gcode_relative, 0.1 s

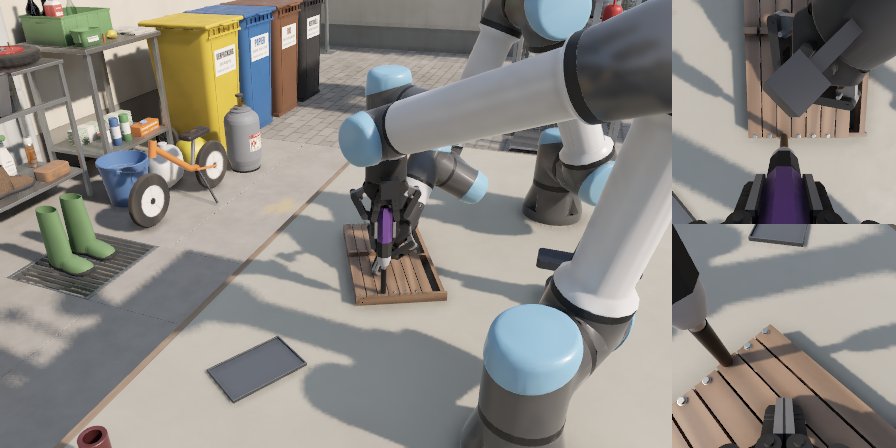R 382 60 812, 22 59 -77, 94 -34 1, 0. L 354 129 943, 1 -3 -100, -90 -44 1, 27. Camera 72 1046 1454, 34 -82 -47, -93 -38 -2

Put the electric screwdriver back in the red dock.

T2 G91 G1 X0.0 Y0.0 Z0.0 A0.0 B0.0 C0.0 S18.3
